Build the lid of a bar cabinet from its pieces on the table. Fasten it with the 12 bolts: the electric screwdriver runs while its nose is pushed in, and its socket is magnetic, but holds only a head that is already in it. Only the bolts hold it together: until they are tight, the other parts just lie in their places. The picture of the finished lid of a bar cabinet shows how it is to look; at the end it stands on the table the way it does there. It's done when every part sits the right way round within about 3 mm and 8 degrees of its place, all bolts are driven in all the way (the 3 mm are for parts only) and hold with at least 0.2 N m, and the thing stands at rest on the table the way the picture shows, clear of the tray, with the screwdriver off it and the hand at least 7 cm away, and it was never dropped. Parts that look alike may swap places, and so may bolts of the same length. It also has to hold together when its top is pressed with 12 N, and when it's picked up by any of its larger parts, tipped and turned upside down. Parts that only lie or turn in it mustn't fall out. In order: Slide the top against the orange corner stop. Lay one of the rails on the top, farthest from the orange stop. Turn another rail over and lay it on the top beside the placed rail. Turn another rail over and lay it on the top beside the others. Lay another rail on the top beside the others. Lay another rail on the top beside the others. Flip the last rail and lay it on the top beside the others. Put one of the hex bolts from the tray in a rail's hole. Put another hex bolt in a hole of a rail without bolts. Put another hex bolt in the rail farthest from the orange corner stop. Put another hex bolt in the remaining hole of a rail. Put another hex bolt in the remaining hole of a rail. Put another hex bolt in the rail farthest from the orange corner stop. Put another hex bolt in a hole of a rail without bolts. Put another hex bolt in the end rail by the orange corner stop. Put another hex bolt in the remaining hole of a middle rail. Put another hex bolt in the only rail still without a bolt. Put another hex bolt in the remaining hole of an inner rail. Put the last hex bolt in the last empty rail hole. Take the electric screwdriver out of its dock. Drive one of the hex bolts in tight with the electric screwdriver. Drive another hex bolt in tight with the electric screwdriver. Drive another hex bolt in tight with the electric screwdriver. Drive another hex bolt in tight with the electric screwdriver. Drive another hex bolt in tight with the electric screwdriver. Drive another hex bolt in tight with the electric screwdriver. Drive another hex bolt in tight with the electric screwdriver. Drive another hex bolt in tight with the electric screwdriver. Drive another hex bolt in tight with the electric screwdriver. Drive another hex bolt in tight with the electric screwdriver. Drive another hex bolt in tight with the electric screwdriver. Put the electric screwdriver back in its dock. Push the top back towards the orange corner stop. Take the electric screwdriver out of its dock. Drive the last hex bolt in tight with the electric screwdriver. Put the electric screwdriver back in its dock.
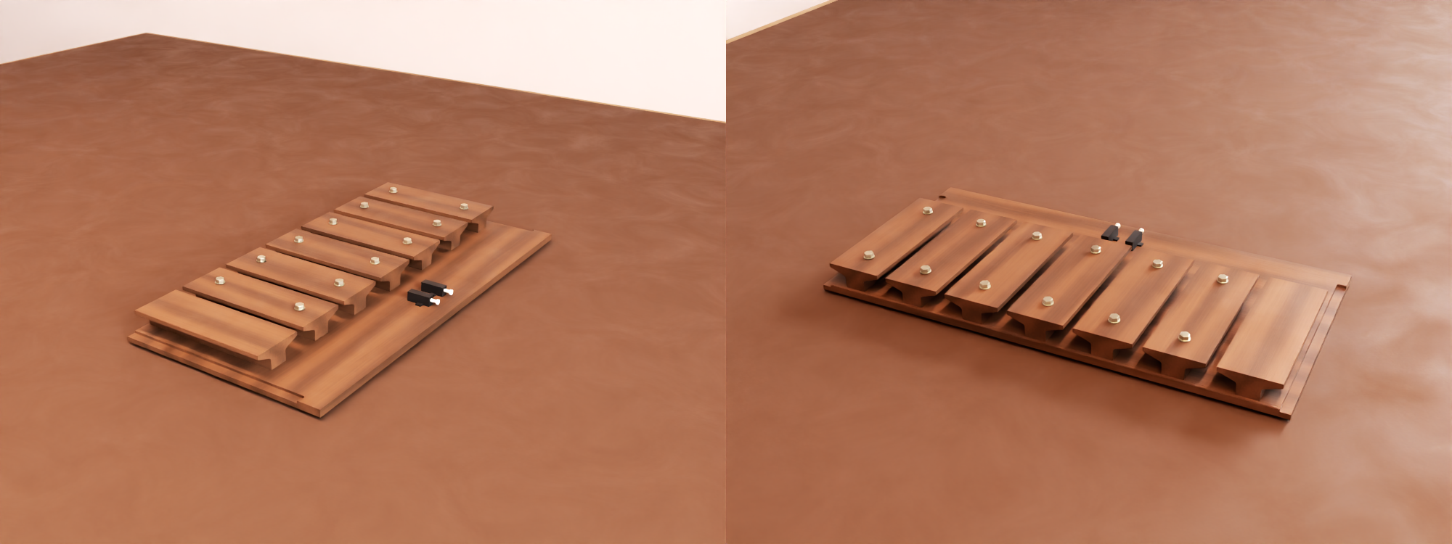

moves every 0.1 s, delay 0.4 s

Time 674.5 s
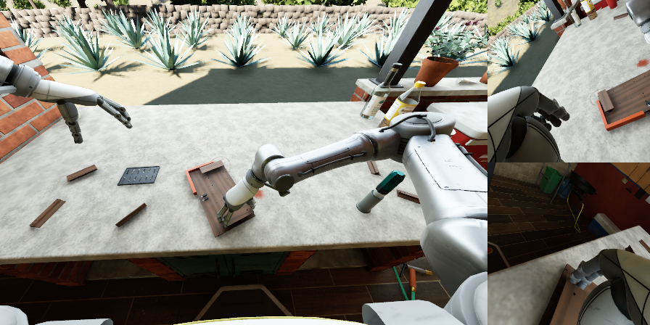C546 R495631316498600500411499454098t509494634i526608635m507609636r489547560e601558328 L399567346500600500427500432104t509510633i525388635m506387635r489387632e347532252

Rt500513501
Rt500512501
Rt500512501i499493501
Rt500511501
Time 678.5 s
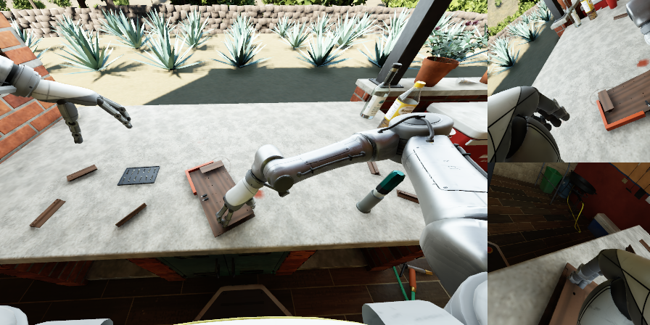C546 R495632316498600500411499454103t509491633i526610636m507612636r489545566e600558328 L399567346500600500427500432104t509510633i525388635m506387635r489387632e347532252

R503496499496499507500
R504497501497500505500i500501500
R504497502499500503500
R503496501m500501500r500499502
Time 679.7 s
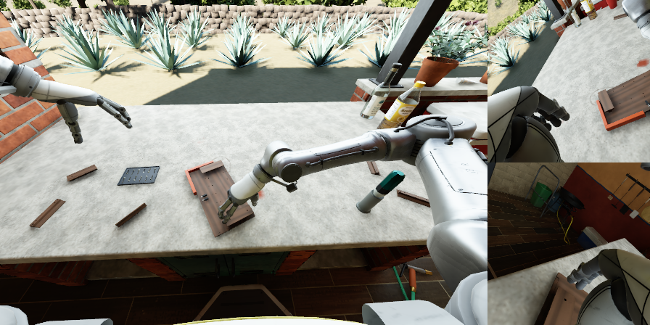C546 R496626317487599495412486454104t509490633i526612635m507612636r489544570e607557324 L399567346500600500427500432104t509510633i525388635m506387635r489387632e346532252

hold
Rr500500501
hold
hold
hold
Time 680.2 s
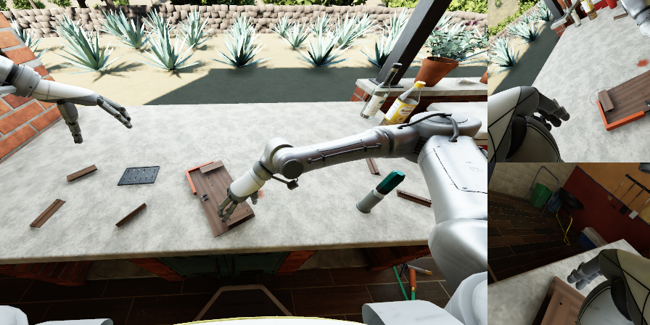C546 R496623317487599495412486454104t509490633i526612635m507612636r489544571e607555324 L399567346500600500427500432104t509510633i525388635m506387635r489387632e346532252

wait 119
R502496499500501500500
R503492500
R510487503500503500500
R520484506500506499500
R528480510499510499500
R534476513499512498500
R538474514500513498500e531473473
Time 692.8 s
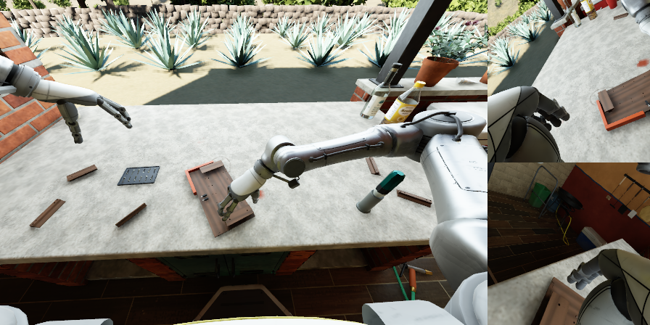C546 R497621317487599495412486455104t509490633i526612635m507612636r489544572e608554324 L399567346500600500427500432104t509510633i525388635m506387635r489387632e347532252

R538473515500513498500 Le500503503
R538474515499514498500e527475469
R539475516499514498500
R539473517500513498500
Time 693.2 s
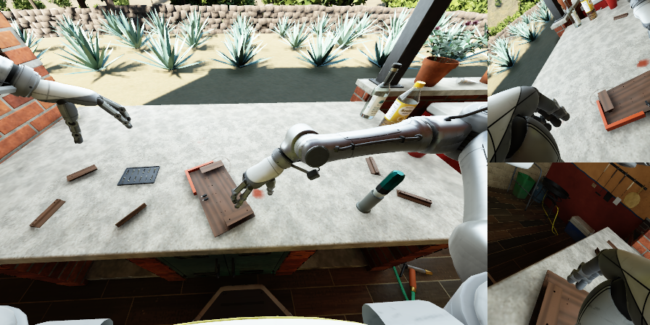C546 R507613321488599496406487468104t509490633i526612635m507613636r489544572e619546316 L399567346500600500427501432104t509510633i525388635m506387635r489387632e346532252

R540474515499513498500
R540474515499514498500
R539475516500514497500
R539476516500514497500
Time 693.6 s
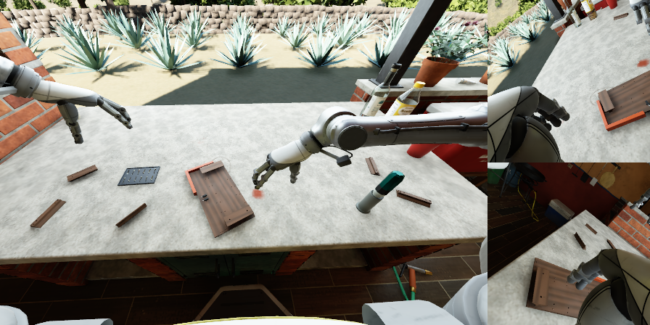C546 R526601329490599498401490491104t509490633i526612635m507613636r489544572e632535302 L399568347500600500427501432104t509510633i525388635m506387635r489387632e346532252

R539477517499515498500
R541478517499515498500
R542477517500514497500
R543478516500514497500
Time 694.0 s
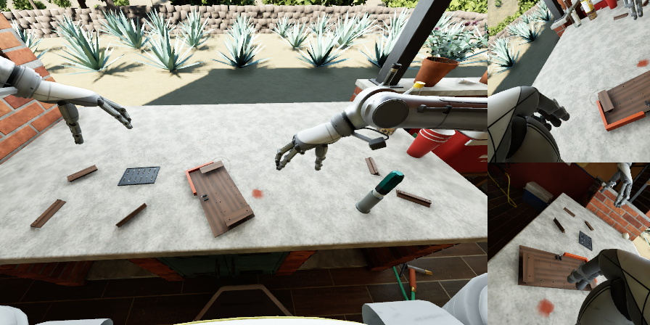C546 R543590337493600500401493511104t509490633i526612635m507613636r489544572e640528287 L399568347500600500427501432104t509510633i525388635m506387635r489387632e346532252

R542479517500515498500
R542479517500515498500
R541480515499514497500
R536483513499512497500
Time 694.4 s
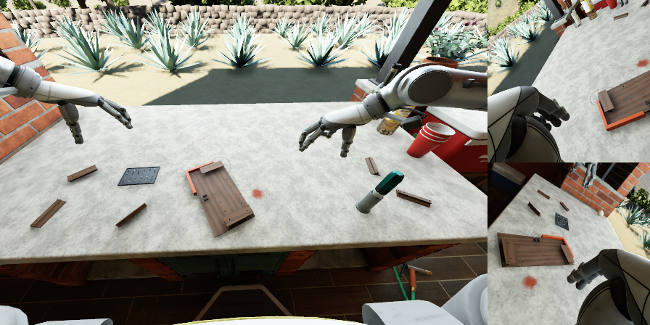C546 R561580345496600500406496533104t509490633i526612635m507613636r489544572e644523274 L399568347500600500427500432104t509510633i525388635m506387635r489387632e346532252

R530486511500510498500
R521491508501507499500
R513494505500505499500
R506497502
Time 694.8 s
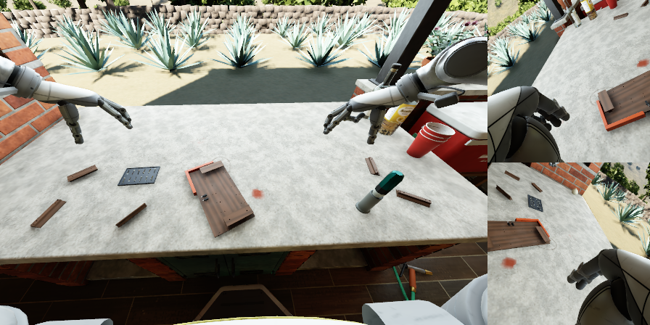C546 R579571352498600500415499553104t509490633i526612635m507613636r489544572e646520266 L399568347500600500427500432104t509510633i525388635m506387635r489387632e346532252

hold
R500499499
R500499499
hold
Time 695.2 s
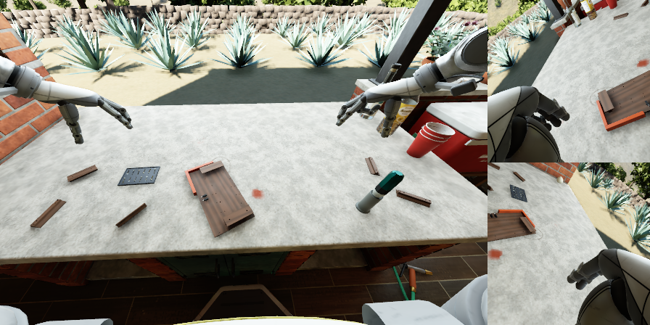C546 R588568355499600499421500561104t509490633i526612635m507613636r489544572e646519264 L399568347500600500427500432104t509510633i525388635m506387635r489387632e346533252

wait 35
Ri499500500m500497500
Ri497500500m499475496
Ri494500500m498452481
Ri493500499m499445457
Ri494500499m501464453
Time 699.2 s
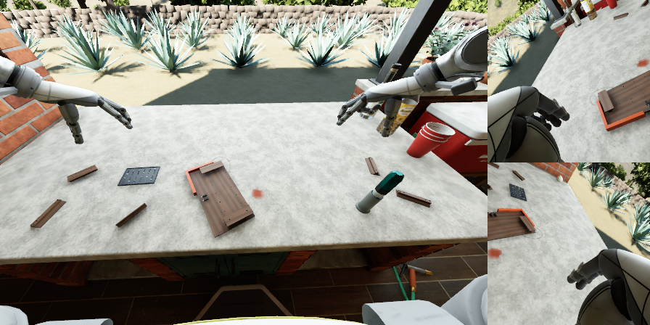C546 R588568356500600500421500561104t509490633i525612635m507612636r489544572e646519264 L399568347500600500427500432104t509510633i525388635m506387635r489387632e346532252

Rm501486468
hold
Rm501500496
hold
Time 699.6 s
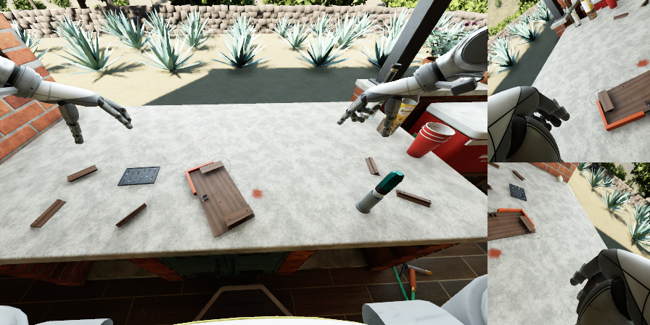C546 R588568356500600500421500561076t509490633i518612634m505553602r489544572e646519264 L399568347500600500427500432104t509510633i525388635m506387635r489387632e346532252

hold
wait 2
R500499499500501500500t500501500i500499501
R502500500500503500500
R505502501501506500500t500503500i500496501
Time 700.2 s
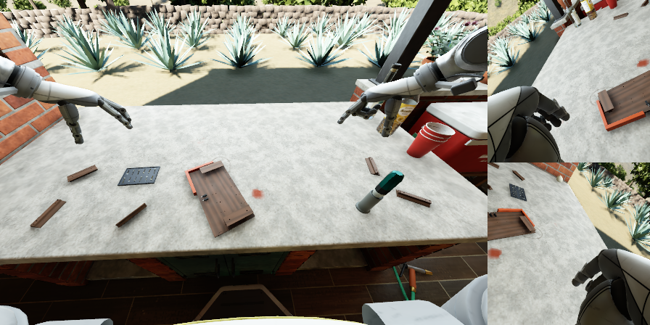C546 R588568356500600500421500561073t509490633i516612634m507547580r489544572e646519264 L399568347500600500427500432104t509510633i525388635m506387635r489387632e346532252

R509505503501512500500i500497501
R512508504500516500500t500503501i500496501
R514509504500518501500t500503501i500496501
R515510505501518501500t500510502i500490502m500500498r500500498
R515510505501518500500t501522502i501479502m500500496r500500497
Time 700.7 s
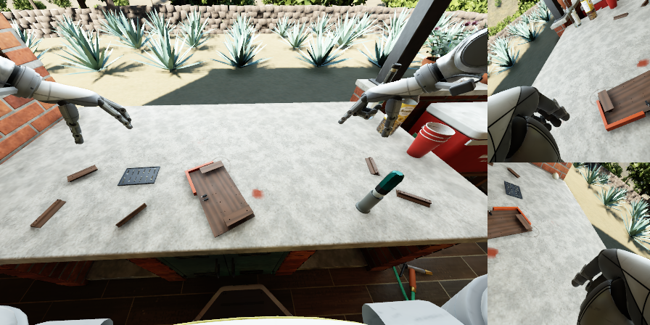C546 R589569356500600500424500565070t509492633i516610635m507547580r489544572e646519263 L399568347500600500427500432104t509510633i525388635m506387635r489387632e346532252

R513511504501518500500t500522501i501479502r500500497
R513510504501518500500t500528498i501473498m500500497r500500497
R514510504501518500500t499518497i501483497m500500497r500500497
R514510505501519500500t500517495i502484495m500500497r500500497
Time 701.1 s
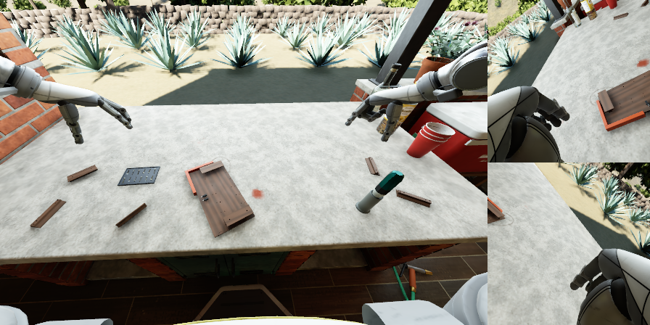C546 R594573359499600500443499582062t510497635i516603636m507547580r489544571e647520259 L399568347500600500427500432104t509510633i525388635m506387635r489387632e346532252

R513511505501519500500t498510496i501492496
R513511505501518500500t497497499i500505499m500500501r500500501
R514511505501518501500t496473500i498528500m500500507r500500506
R514510505501518501500t496476502i498524502m500500506
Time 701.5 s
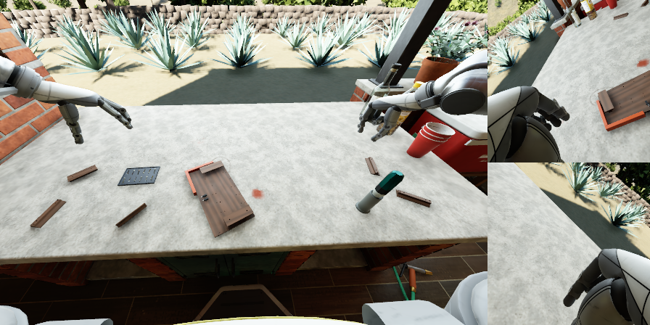C546 R600577361498600501468499595015t515528635i517572636m507547575r489544567e648520257 L399568347500600500427500432104t509510633i525388635m506387635r489387632e346533252

R514510504501518500500t497492500i499507500m500500501r500500501
R514510504500518500500t500513498i501486498m500500496r500500497
R514511504500518500500t501518497i502482497e499503510
R514511505501518500500t501524494i502478494m500500497r500500497
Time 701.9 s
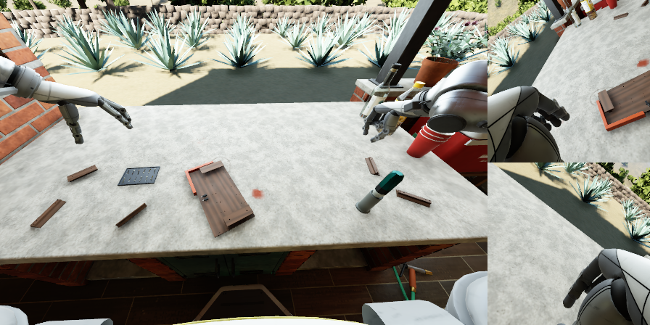C546 R606582364498600502496498600019t515526633i518576634m507547576r489544568e648522258 L399568347500600500427500432104t509510633i525388635m506387635r489387632e346533252

R514510505501518500500t500514496i501488496m500500497r500500497
R514512504500519500500t497479501i498518499m499500500r500500499
R514512504500519500500t497483498i498514495m499500506r500500506
R515512504500518500500t499489493i498511494r500500506
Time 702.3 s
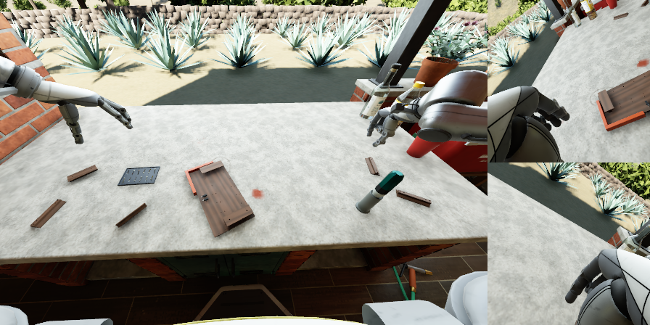C546 R613587366498600503523498597019t515526632i518575632m507547576r489544568e648523261 L399568347500600500427500432104t509510633i525388635m506387635r489387632e346533252

R514512504501518500500t500500497i500505500m500500504
R513513504501518500500t499495500i499506500
R513513505500518500500t500498498i500502498
R513512505500518500500t500498497
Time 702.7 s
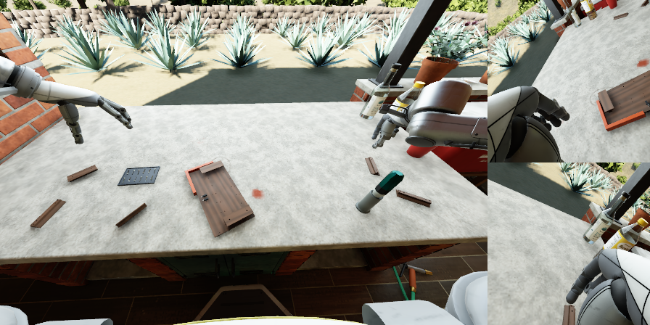C546 R619593369498600504550498587025t514521630i517578628m506547576r489543567e648526265 L399568347500600500427500432104t509510633i525388635m506387635r489387632e346532252

R513512505500518500500t500499499e495507519
R514513505500518500500t500500499
R514512505500518500500t500503500i500496499r500500499
R513513504500518500500t500508499i501491498m500500497r500500497
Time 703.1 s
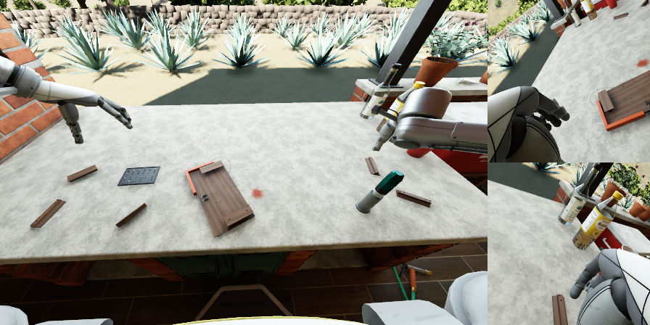C546 R625598372498600505572498570030t514518625i516583625m506547580r489544571e647530271 L399568347500600500427500432104t509510633i525388635m506387635r489387632e346532252

R513513505501518500500t500510499i501490498r500500497
R513513505501518500500t500509497i501491498m500500497r500500497
R514513504500518500500t499496499i499506502m500500503r500500503
R514513505500518500500m500500502
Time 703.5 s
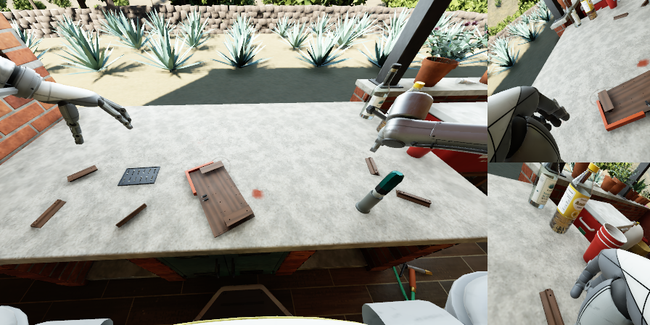C546 R631604374499600505588499547029t514519623i517581623m506547580r489544571e645534278 L399568347500600500427500432104t509510633i525388635m506387635r489387632e346532252

R514514505500518500500t499497501i499505502m500500502
R514514504500518499500t500498500i500502500m500500501e489511520
R514515504500518499500t500499500 Le500505503
R512515505501517500500
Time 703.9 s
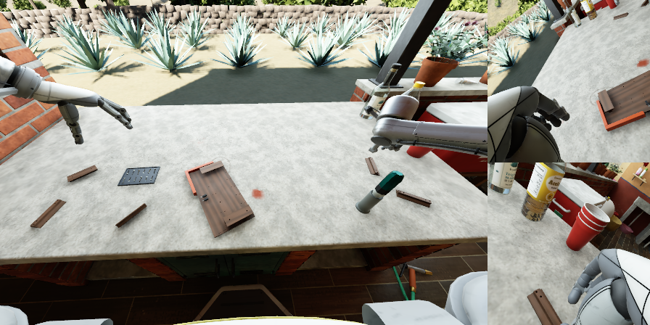C546 R637611377500600506598499521016t516527621i518573622m506547577r489544569e643538285 L399568347500600500427500432104t509510633i525388635m506387635r489387632e346532252

R511518504501516500500
R509522502500512500500
R506520501500507500500
R503515500
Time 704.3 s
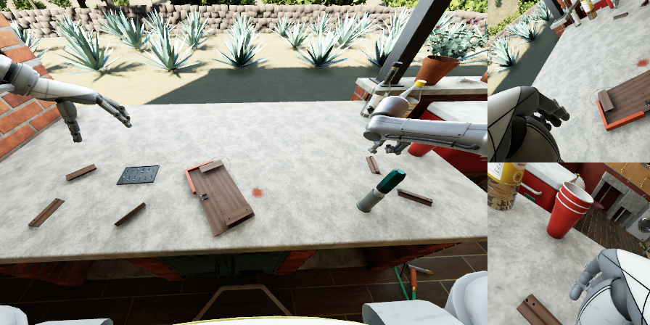C546 R643615379501600506600499497025t515522622i517579623m506547580r489544572e638541293 L399566346500600500427500432104t509510633i525388635m506387635r489387632e346532252

R500510499500501499500
R500504498
hold
hold
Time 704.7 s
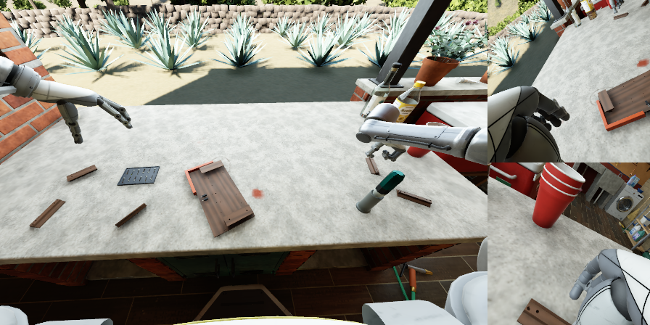C546 R648626381501600506597500475026t515521622i517580623m506547580r489544572e635548298 L399567346500600500427500432104t509510633i525388635m506387635r489387632e346532252

hold
hold
hold
hold
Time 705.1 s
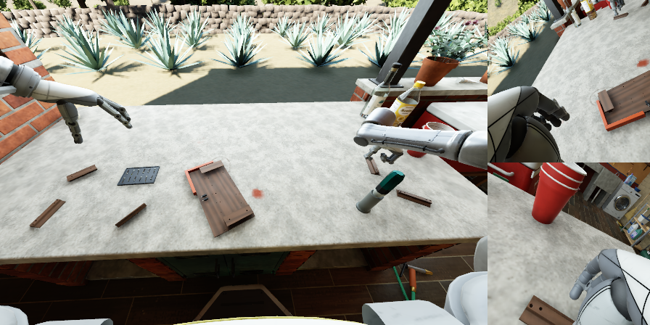C546 R648629381502600506597499475026t515521622i517580623m506547580r489544572e634550299 L399567346500600500427500432104t509510633i525388635m506387635r489387632e346532252

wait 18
R500502499
R500505499500500501500
R500510499
R500514499
R500514499
R500511499
R499507499
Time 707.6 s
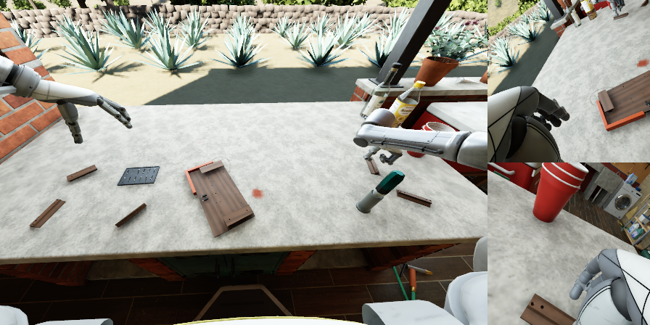C546 R648630381502600506597500475026t515521622i517580623m506547580r489544572e634551299 L399567346500600500427500432104t509510633i525388635m506387635r489387632e346532252

hold
hold
Rt500502500i500499500
Rt501505500i500496500
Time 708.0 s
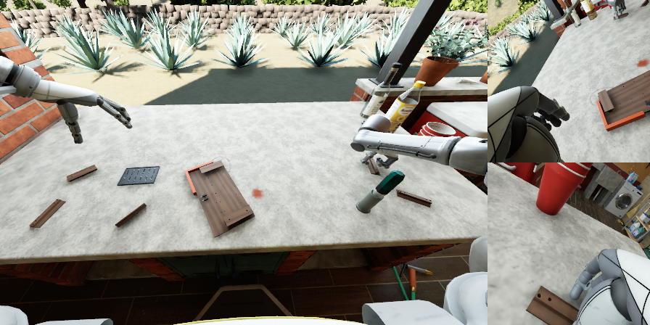C546 R648636381502600506597500475026t515521622i517580623m506547580r489544572e633554300 L399567346500600500427500432104t509510633i525388635m506387635r489387632e346532252

hold
Rt501504500i501496500
Rt501504500i501496500
Rt501504500i501496500
Rt501504500i500496500
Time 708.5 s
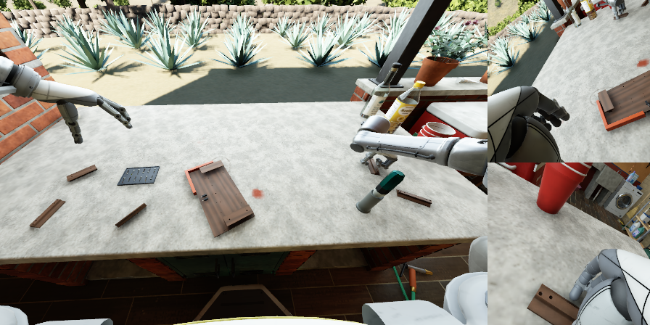C546 R648637381502600506597500475021t515524622i517577623m506547580r489544572e633554300 L399567346500600500427500432104t509510633i525388635m506387635r489387632e346532252

Rt500503499i500497499r500500499
Rt501508498i501492497m500500497r500500497
Rt501513496i502486494
Rt501514496m500500496r500500497
Rt501515496i502485494m500500497r500500497
Rt501515496m500500497r500500497
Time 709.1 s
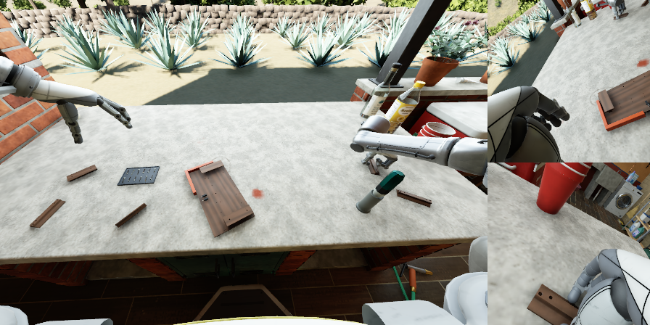C546 R648637381502600506597500475016t516528622i518574624m506547580r489544571e633554300 L399567346500600500427500432104t509510633i525388635m506387635r489387632e346532252

Rt501515496m500500497r500500497
Rt501515495m501500497r500501497
Rt501515495m501500497r500501497
Rt501515495m500500497r500501497
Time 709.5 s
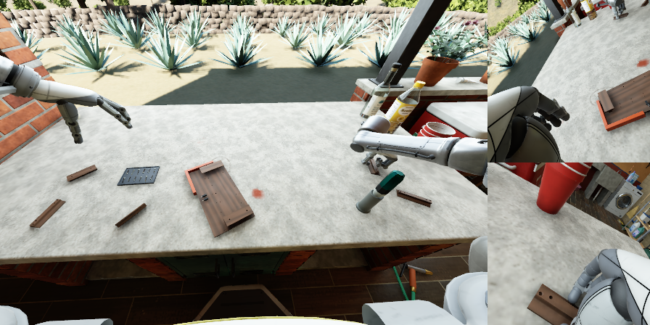C546 R648637381502600506597500475016t516528622i517574624m506547576r489544568e633554300 L399567346500600500427500432104t509510633i525388635m506387635r489387632e346532252

Rt501515496m500500497
Rt501515496m500501498r500501498
Rt501515496m500501498
Rt501515496m500501499r500501499
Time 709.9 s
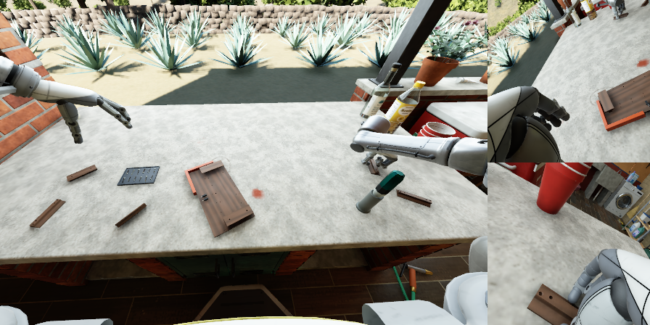C546 R648637381501600506597500475016t516528622i517574624m507547572r489545563e633554300 L399567346500600500427500432104t509510633i525388635m506387635r489387632e346532252

Rt501515495
Rt501515495
Rt501515495
Rt501515496
Rt501515496
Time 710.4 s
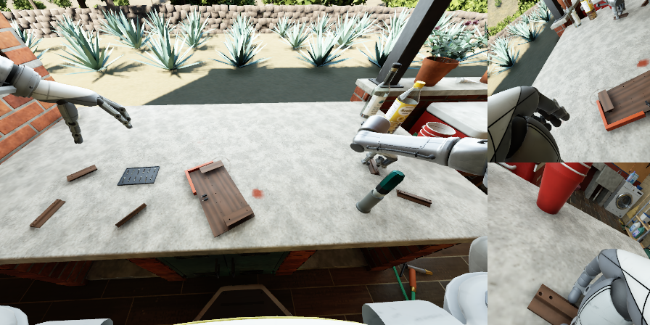C546 R648637381501600506597500475017t516528622i517574624m507548568r489546560e633554300 L399567346500600500427500432104t509510633i525388635m506387635r489387632e346532252

Rt501515496
Rt501515495
Rt501515495
Rt501515495
Rt501515496
Rt501515496
Rt501515496
Rt501515495
Rt501515495
Rt501515495
Rt501515496
Rt501515496
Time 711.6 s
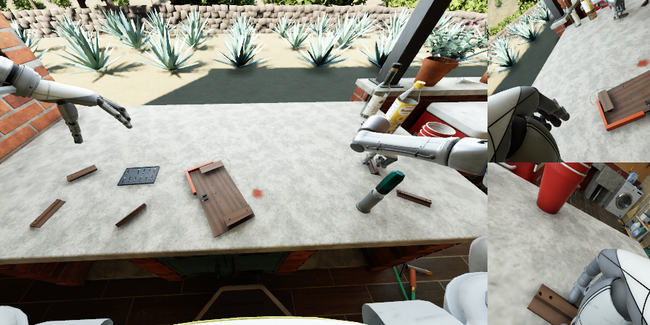C546 R648637381502600506597500475017t516528622i517574624m507548568r489546560e633554300 L399567346500600500427500432104t509510633i525388635m506387635r489387632e346532252

Rt501515496
Rt501515495
Rt500515495
Rt500515495
Rt500515496
Rt500515496i503484494
Rt500515496
Rt500515495
R500500499t500515496
Rt500515496
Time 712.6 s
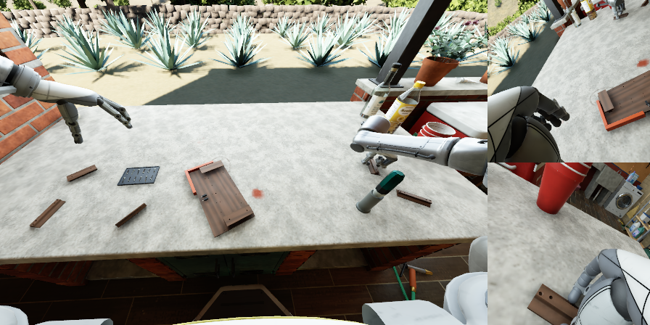C546 R648637381502600506597500475017t516528622i517574624m507548568r489546560e633554300 L399567346500600500427500432104t509510633i525388635m506387635r489387632e346532252

Rt500515496
Rt500515495
Rt500515495
Rt500515495
Rt500515496
Rt500515496
Rt500515496
Rt500515496
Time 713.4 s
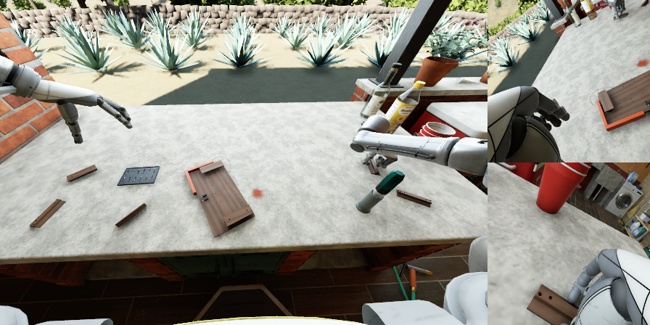C546 R648637381501600506597500475017t516528622i518574624m507548568r489546560e633554300 L399567346500600500427500432104t509510633i525388635m506387635r489387632e346532252

Rt500515495
Rt500515495
Rt500515496
Rt500515496
Rt500515496
Rt500515495
Rt500515495
Rt500515496
Rt500515496
Rt500515496
Rt500515495
Rt500515495
Rt500515496
Rt500515496
Rt500515496
Rt500515495
Rt500515495
Rt500515496
Rt500515496
Rt500515496
Rt500515495
Rt500515495
Rt500515496
Rt500515496
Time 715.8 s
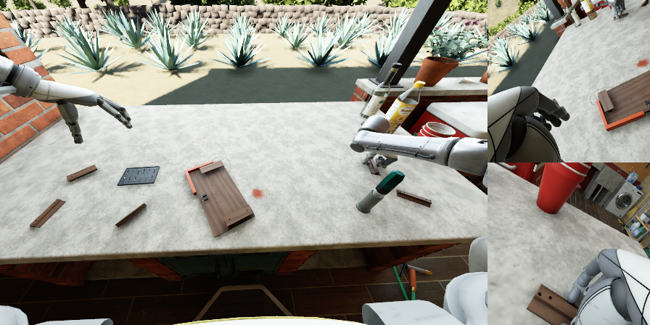C546 R648637381502600506597500475017t516528622i518574624m507548568r489546560e634554300 L399567346500600500427500432104t509510633i525388635m506387635r489387632e346532252

Rt500515496
Rt500515495
Rt500515495
Rt500515496
Rt500515496
Rt500515496
Rt500515495
Rt501515495
Rt501515496
Rt501515496
Rt501515496
Rt501515496
Rt501515496
Rt501515495
Rt501515495
Rt501515496
Rt501515496
Rt501515496
Rt501515496
Rt501515496
Rt501515495
Rt501515495
Rt501515496
Rt501515496
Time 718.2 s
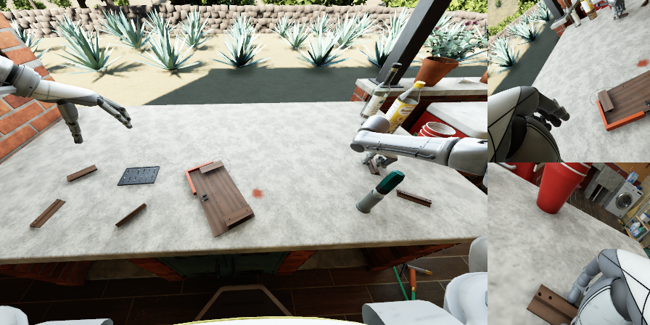C546 R648637381501600506597500475017t516528622i518574624m507548568r489546560e634554300 L399567346500600500427500432104t509510633i525388635m506387635r489387632e346532252

Rt501515496
Rt501515496
Rt501515496
Rt501515496
Rt501515495
Rt501515495
Rt501515496
Rt501515496
Rt501515496
Rt501515496
Rt501515496
Rt501515496
Rt501515495
Rt501515495
Rt501515496
Rt501515496
Rt501515496
Rt501515496
Rt501515496
Rt501515496
Rt501515495
Rt501515495
Rt501515496
Rt501515496
Rt501515496
Rt501515496
Rt501515496
Rt501515496
Rt501515496
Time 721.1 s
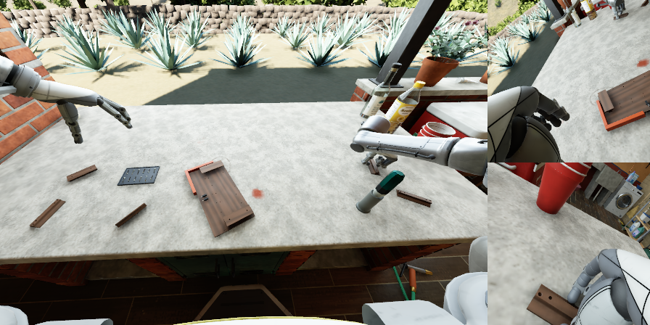C546 R648637381501600506597500475017t516528622i518574624m507548568r489546560e634554300 L399567346500600500427500432104t509510633i525388635m506387635r489387632e346532252

Rt501515495
Rt501515495
R500496499t501515496 L504499499501502500500
R500490499t501515496 L509499500503504499500
R497480499501500502500t501515496 L517499501505507498500
R493473499501500504500t501516495i502485494 L524499501507511497500
R485471498501500509500t502516495 L528498502509514496500
R477475496501499514500t502516495 L530499503509515495500
R471478496501498517500t501516495 L532499503510515495500
